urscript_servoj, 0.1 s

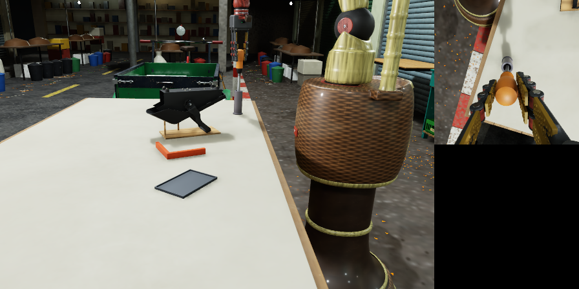R joints 47 12 22 97 0 49 20, 405 -398 271, -1 -1 -100, 91 40 -1, 36. Torso joints 237. Base. Camera 457 1288 400, 3 -95 -31, -100 -3 1
servoj([0.8135, 0.2027, 0.3875, 1.6955, -0.0054, 0.8516, 0.3471])
rq_move(185)
set_torso([0.237])
set_base([0.000, 0.000, 0.0000])

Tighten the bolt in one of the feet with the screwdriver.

servoj([0.7876, 0.1769, 0.3716, 1.6993, -0.0053, 0.8927, 0.3722])
rq_move(216)
set_base([0.000, 0.000, -0.0001])
